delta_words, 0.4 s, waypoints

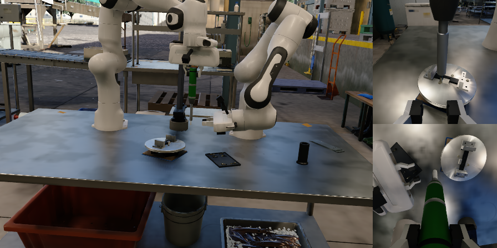R 34 195 1462, 0 100 0, -94 0 33, 30. L 93 390 1450, -99 11 7, 7 0 100, 24. Camera 1309, 1 27 96, 100 -4 0

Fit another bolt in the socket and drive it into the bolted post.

R left 58 down 44 away 71 tipaway 0 close 30 L right 51 up 6 near 3 tipaway 0 close 13
